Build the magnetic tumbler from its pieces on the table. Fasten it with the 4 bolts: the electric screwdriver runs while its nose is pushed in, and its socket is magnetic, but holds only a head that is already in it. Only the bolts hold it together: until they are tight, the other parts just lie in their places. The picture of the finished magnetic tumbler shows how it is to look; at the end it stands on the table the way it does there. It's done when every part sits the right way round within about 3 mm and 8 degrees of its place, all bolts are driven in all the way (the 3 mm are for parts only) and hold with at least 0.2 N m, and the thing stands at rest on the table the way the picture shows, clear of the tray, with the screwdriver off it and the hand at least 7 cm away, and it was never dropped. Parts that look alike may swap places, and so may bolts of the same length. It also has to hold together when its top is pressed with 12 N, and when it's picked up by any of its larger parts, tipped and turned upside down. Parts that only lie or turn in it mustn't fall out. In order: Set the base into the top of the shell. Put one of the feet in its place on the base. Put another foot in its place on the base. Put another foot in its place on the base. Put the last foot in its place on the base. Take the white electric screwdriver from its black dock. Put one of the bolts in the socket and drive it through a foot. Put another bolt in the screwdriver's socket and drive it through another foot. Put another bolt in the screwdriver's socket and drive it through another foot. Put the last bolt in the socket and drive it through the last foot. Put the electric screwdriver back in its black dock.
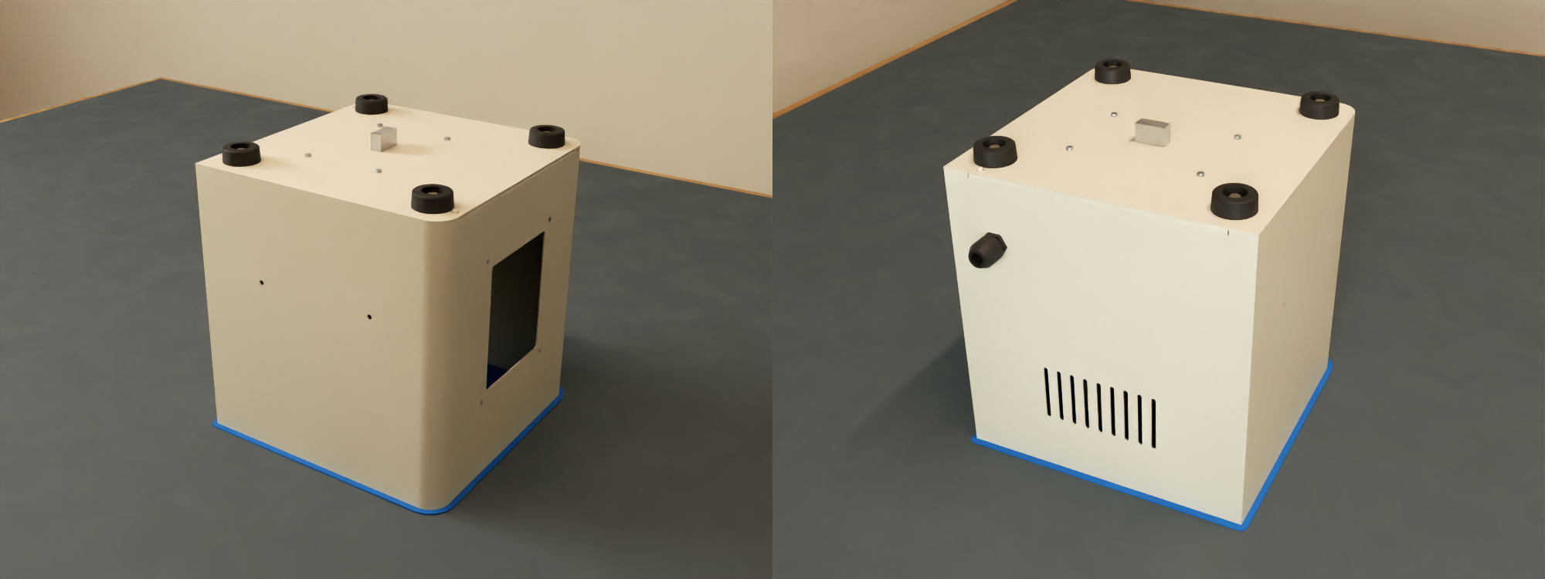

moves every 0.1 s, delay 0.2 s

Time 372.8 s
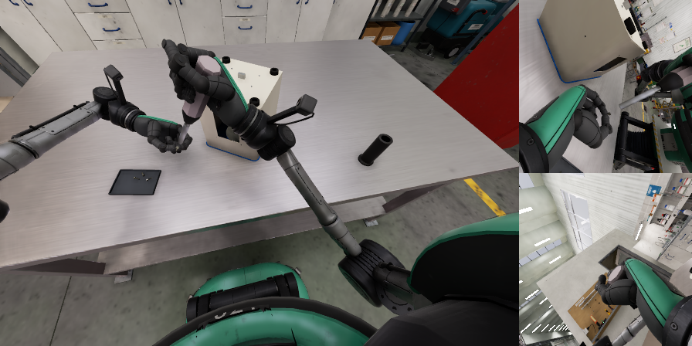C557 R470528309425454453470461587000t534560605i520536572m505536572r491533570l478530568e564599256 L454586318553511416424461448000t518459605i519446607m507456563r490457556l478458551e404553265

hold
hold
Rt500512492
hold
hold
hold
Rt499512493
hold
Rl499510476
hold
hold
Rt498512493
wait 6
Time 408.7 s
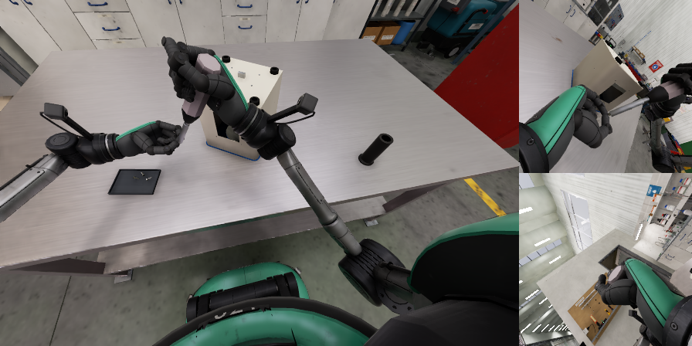C557 R470528308425454453470461587000t535560605i520536572m505536572r491532570l478530568e564599256 L458580319595512471472493404000t518459606i519447607m507456563r490457556l478458551e388566228

hold
hold
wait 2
L501500500
Rt499511493
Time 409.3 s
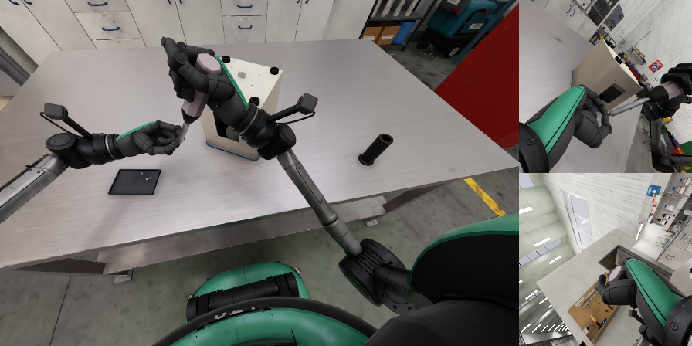C557 R470528308425454453470461587000t535560605i520536572m505536572r491532570l478530568e564598256 L458580319595512471472493404000t518459606i519447607m507456563r490457556l478458551e388566228

L501500499
L501500498
hold
L501499499501500503500
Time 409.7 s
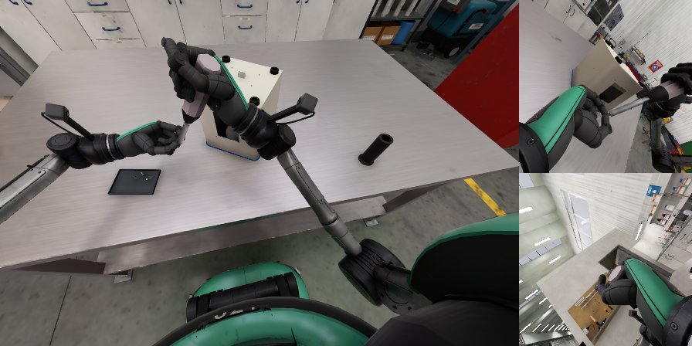C557 R470528308425454453470461587000t535561604i520536572m505536572r491532570l478530568e564599256 L458580319595512471472493404000t518459606i519447607m507456563r490457556l478458551e389566228

L500498500502500508500
L500497500503501511500
L499497500504501511500
L499498500505496507500e493489495
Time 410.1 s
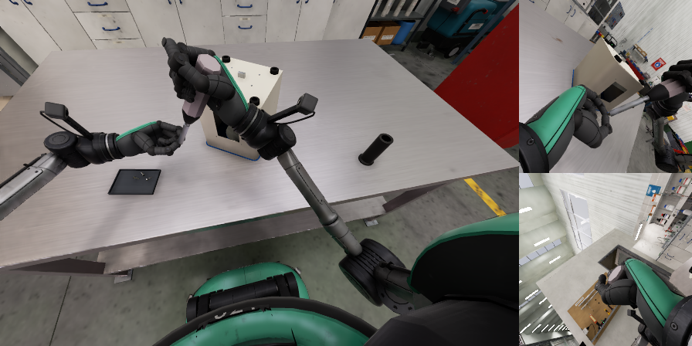C557 R470528308424454453470461587000t535561604i520536572m505536572r491532570l478530568e565598256 L458581319593522471472493404000t518459606i519447607m507456563r490457556l478458551e387564228

Ri500507481 L500499499506491502500
Rt500511494 L500499498507488500500
L500499498508487499500
L500499498508486498500
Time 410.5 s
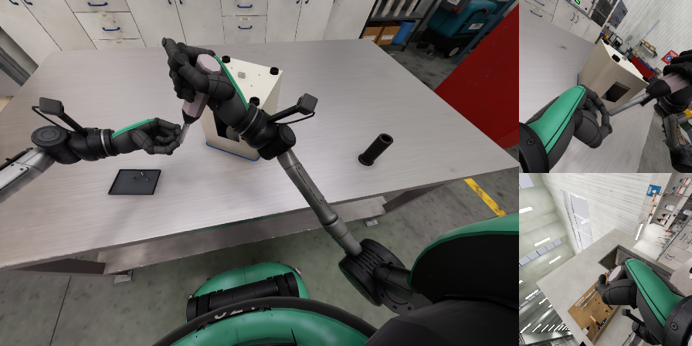C557 R470528308425454453470461587000t535561604i520536572m505536572r491532570l478530568e564599256 L458581319593530481480498402000t518459606i519447607m507456563r490457556l478458551e384561223

L500499498507486498500
L501500498507487499500
Rt499512493 L501500498508487499500
L501500499508487498500
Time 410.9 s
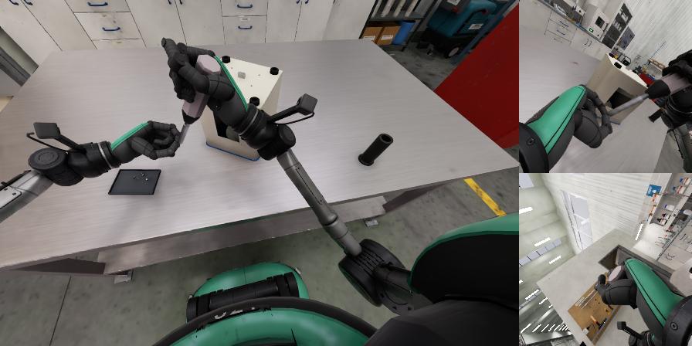C557 R470528308425454453470461587000t535560605i519536572m505536572r491532570l478530568e564599256 L458580320595529506503511401000t518459606i519447607m507456563r490457556l478458551e384561214

L501500499507487498500
L500500499505491499500
Ri501507481
L501500500499503500500
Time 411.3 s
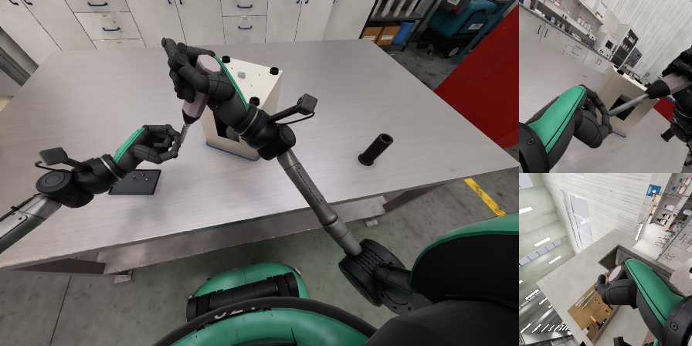C557 R470528308425454453470461587000t535560605i519536572m505536572r491532570l478530568e564599256 L458580320593526524519520404000t518459606i519447607m507456563r490457556l478458551e387566207

Rt499512492 L501500501495509500500
Rr499507477 L500499501493513501500
L499499501492513502500
L499500501492513502500
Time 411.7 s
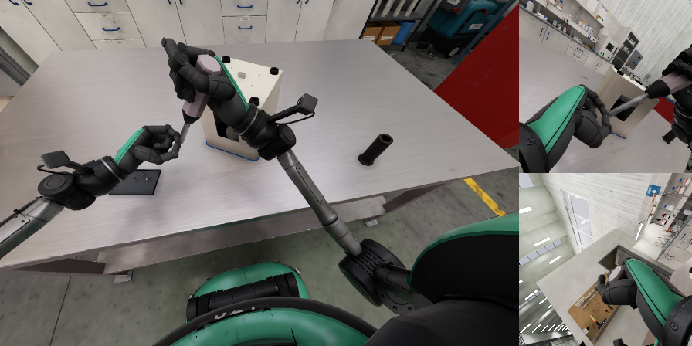C557 R470528309424454453470461587000t535560605i520536572m505536572r491532570l478530568e565599256 L458580320595527517512517402000t518459606i519447607m507456563r490457556l478458551e385563212

L499500500492513502500
L500500500492513501500
L500499501492513502500
L500499501493514502500
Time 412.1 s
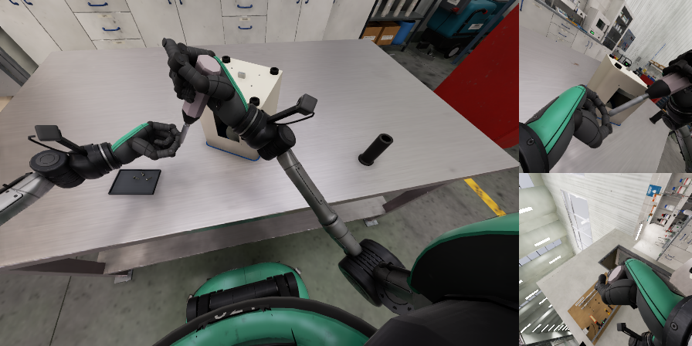C557 R470528308425454453470461587000t535561604i520536572m505536572r491532570l478530568e564599256 L458581319595529492490503401000t518459606i519447607m507456563r490457556l478458551e384561219

Rt499511494r500507477 L500499501493514501500
L500500501492513501500
L500500501492513502500
L500499501493513502500
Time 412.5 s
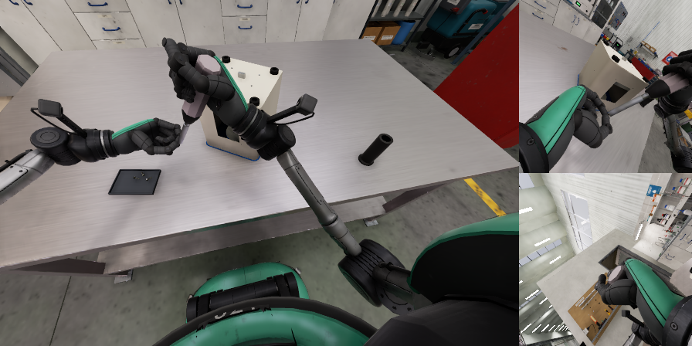C557 R470528308425454453470461587000t535560605i520536572m505536572r491532570l478530568e564599256 L458581319591529469470492405000t519460606i519447607m507456563r490457556l478458551e386562229

L501499501493513502500
L501499501493513502500
L501499501493514501500
L501500500492514501500
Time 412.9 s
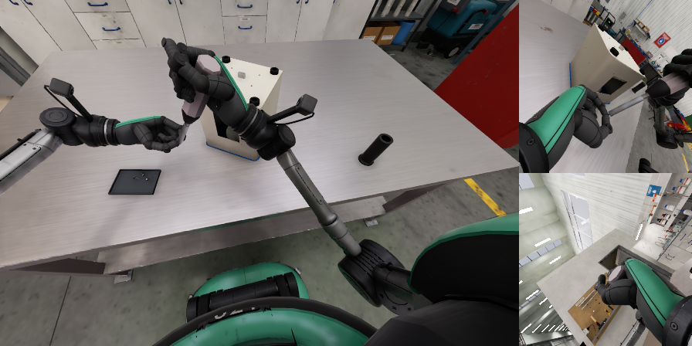C557 R470528308425454453470461587000t535560605i520536572m505536572r491532570l478530568e564599256 L458580319583527452455482413000t519460606i519447607m507456563r490457556l478458551e390562240

L501500500492513502500
L501500500493513502500
Rt498512493 L501499501493513501500
L501499500495509501500
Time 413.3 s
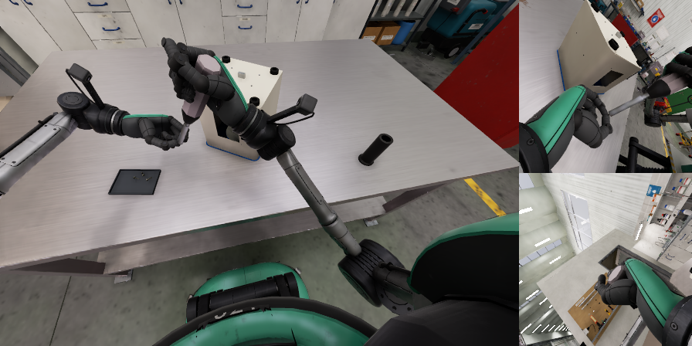C557 R470528308425454453470461587000t535560605i520536572m505536572r491532570l478530568e564599256 L457580318571521433439472426000t519460606i519447607m507456563r490457556l478458551e396562251

L500499500498504501500
hold
Rt499512493
hold
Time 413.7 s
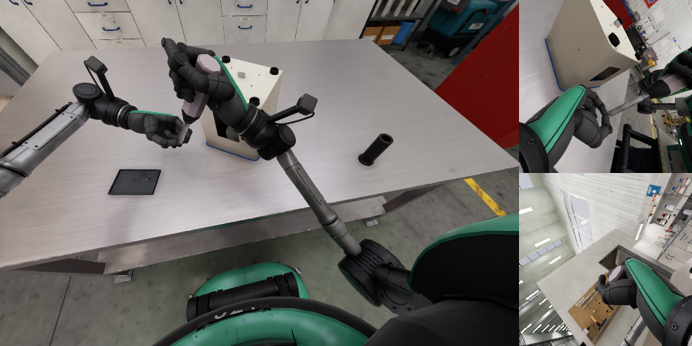C557 R470528308425454453470461587000t535560605i520536572m505536572r491532570l478530568e564599256 L457580318563518425432467435000t518460606i519447607m507456563r490457556l478458551e399561256

hold
hold
L501499499
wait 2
L501499499
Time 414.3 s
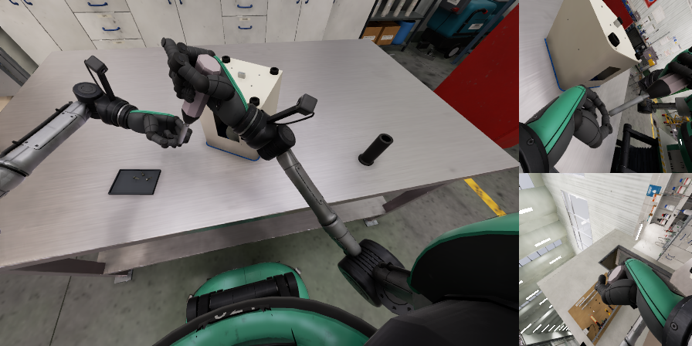C557 R470528308425454453470461587000t535560605i520536572m505536572r491532570l478530568e564599256 L457580318563518425432467435000t518460606i519447607m507456563r490457556l478458551e399561255

Rt499512492
hold
L500500499
L499500500
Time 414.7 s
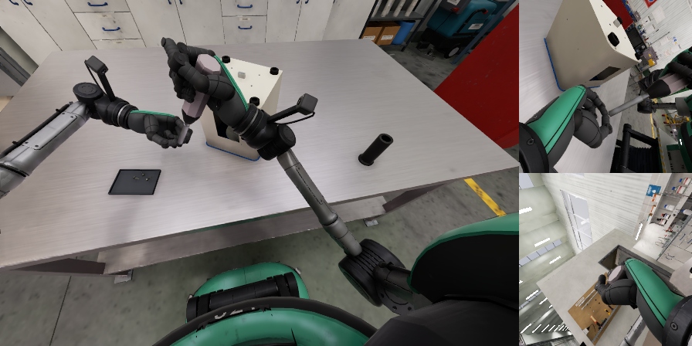C557 R470528308425454453470461587000t535561605i520536572m505536572r491532570l478530568e564599256 L457580318563518425432467435000t518460606i519447607m507456563r490457556l478458551e399561255

L499501500
hold
hold
hold
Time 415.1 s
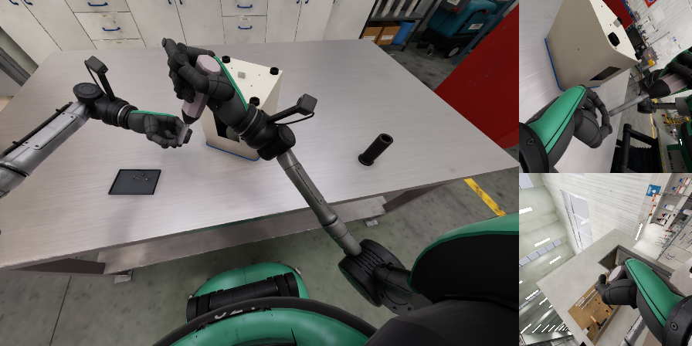C557 R470528308425454453470461587000t535561604i520536572m505536572r491532570l478530568e564599256 L457580318563518425432467435000t518460606i519447607m507456563r490457556l478458551e399561255

Rt499511494
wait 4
Li501505497
Lt500495497i501504497
Lt500496498i501503498
L499501500
hold
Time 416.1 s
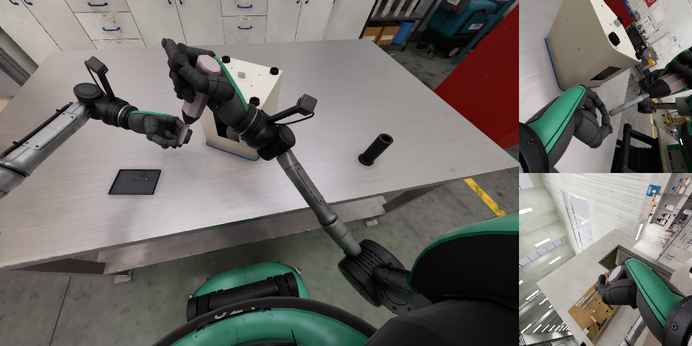C557 R470528308425454453470461587000t535560605i520536572m505536572r491532570l478530568e564599256 L457581318563518425432467435000t519460606i519447607m507456563r490457556l478458551e399561255

Lt500497498i500502498m500500501r500500501l501500501
L500501500r500501501
L499502500
L499502500m500500501r500501501
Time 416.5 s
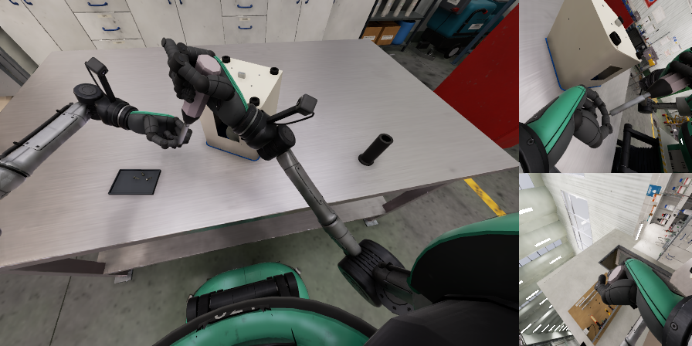C557 R470528308425454453470461587000t535560605i520536572m505536572r491532570l478530568e564599256 L457581318563518425432467435000t519459606i519446607m507456564r490457557l478458552e400561256

L499502500i500502499l500501501
L498503500m500500502
L498503500
L498503500t499499500i500501500l501500501
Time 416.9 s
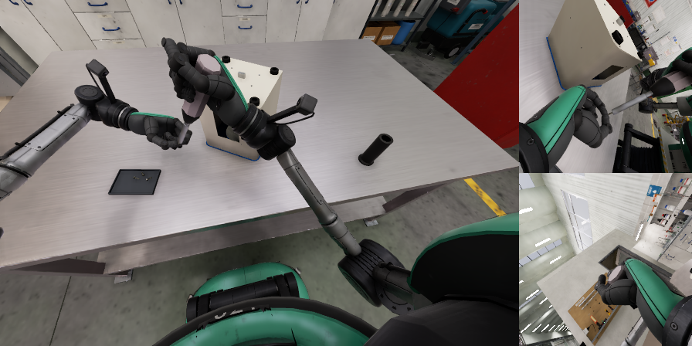C557 R470528308425454453470460587000t535560605i520536572m505536572r491532570l478530568e564599256 L456583318563518425432467435000t519458605i519447606m507456565r490458558l478459552e400561256

Lr500500501
Rt500512493 L501499499
Li500502500
Lt500498499
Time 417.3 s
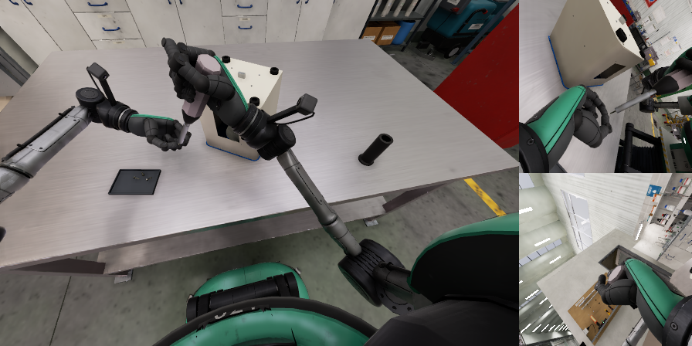C557 R470528308425454453470461587000t535560605i520536572m505536572r491532570l478530568e564599256 L456583318563518425432467435000t518458605i519447607m507456566r490458559l479459553e400562256

L500499500
Rt499512492
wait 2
L501497499
L501495499
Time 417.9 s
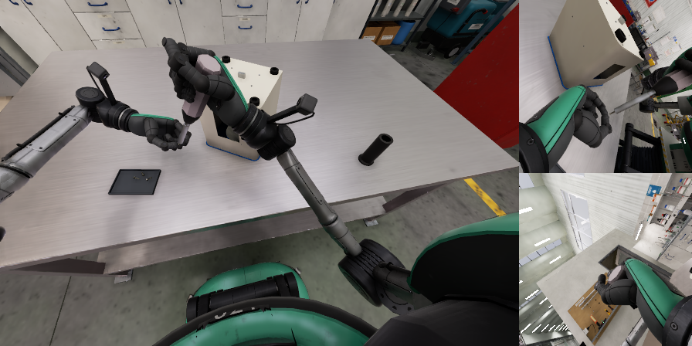C557 R470528308425454453470461587000t536561604i520536572m505536572r491532570l478530568e564599256 L456583318563518425432467435000t518459606i519448607m507456566r490458559l479459553e400561256

hold
L499500500
L498502500
Rt498511494 L498502500
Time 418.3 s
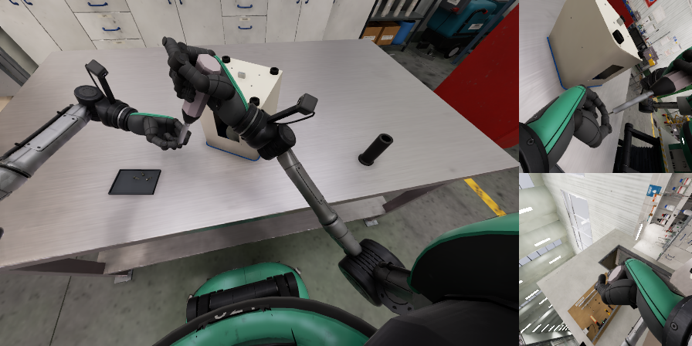C557 R470528308425454453470461587000t536561604i520536572m505536572r491532570l478530568e564599256 L456582318563518425432467435000t518459606i519448607m507456566r490458559l479459553e400561256

L499502500
hold
Rr499507477
hold
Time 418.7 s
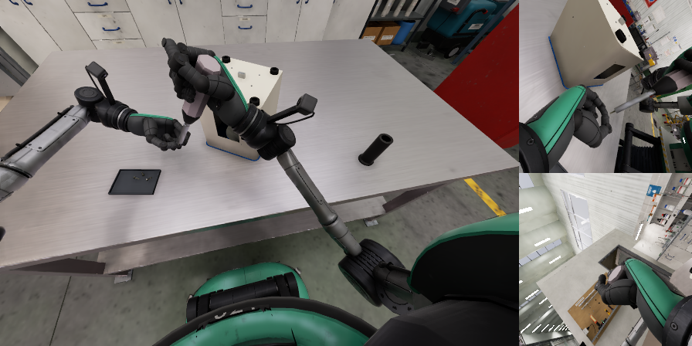C557 R470528308425454453470461587000t535560605i520536572m505536572r491532570l478530568e564599256 L455583319563518425432467435000t518459606i519448607m507456566r490458559l479459553e400561256

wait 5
Rr500507477
Ri501507480
hold
hold
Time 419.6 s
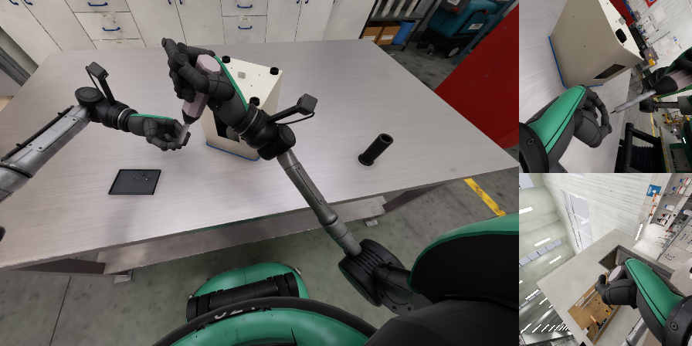C557 R470528308425454453470461587000t535560605i520536572m505536572r491532570l478530568e564599256 L455583319563518425432467435000t518459606i519448607m507456566r490458559l479459553e400561256

Rt499511493
hold
hold
hold
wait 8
